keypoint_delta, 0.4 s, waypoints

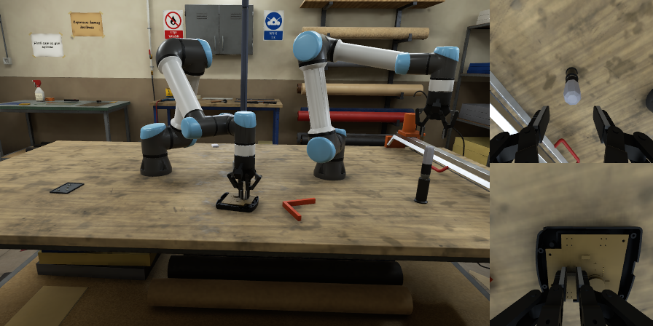R 2 449 1149, 0 100 0, -97 0 25, 12. L 694 226 1202, 0 100 0, -85 0 53, 60. Camera 1260, 0 28 96, 100 -1 0

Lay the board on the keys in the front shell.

R499504499498500503506500501 L501500501
